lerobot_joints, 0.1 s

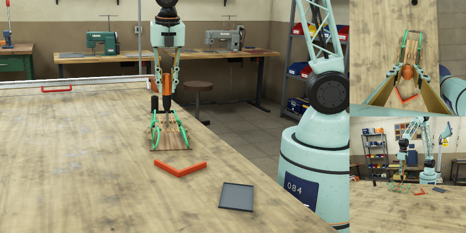R joints 56 15 123 -12 40 77, 312 -500 245, -9 -11 -99, -83 56 1, 33. Torso joints 9. Base. Camera 1208 527 547, -64 -70 -30, -74 67 1
{"j1.pos": 56.4, "j2.pos": 14.5, "j3.pos": 122.9, "j4.pos": -12.3, "j5.pos": 40.0, "j6.pos": 77.1, "grip.pos": 19, "t1.pos": 9.5, "forward.pos": 0.0, "left.pos": 0.0, "turn_left.pos": 0.0}

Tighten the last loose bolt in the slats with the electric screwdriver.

{"j1.pos": 56.3, "j2.pos": 14.7, "j3.pos": 122.9, "j4.pos": -12.3, "j5.pos": 39.9, "j6.pos": 77.2, "grip.pos": 0, "t1.pos": 9.3, "forward.pos": 0.0, "left.pos": 0.0, "turn_left.pos": 0.0}
